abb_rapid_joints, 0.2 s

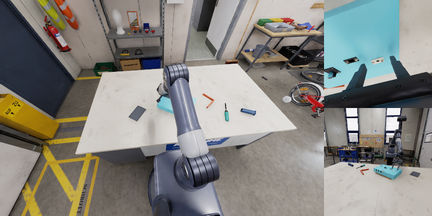R joints -9 67 70 -46 27 80, 679 25 93, 42 -27 -87, 52 85 -1, 59. Torso joints 586. Base. Head -6 54. Camera 15 146 842, 58 -6 -81, -10 -99 0
MoveAbsJ [-9.1,66.6,70.5,-46.4,26.7,79.6], vmax, fine, tool0;
g_MoveTo 59.3;
Set_torso [586.4];
Set_base [0.0,0.0,0.0];
Set_head [-5.9,53.9];

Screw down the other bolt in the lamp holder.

MoveAbsJ [-7.9,66.1,70.8,-42.0,24.1,64.5], vmax, fine, tool0;
g_MoveTo 47.3;
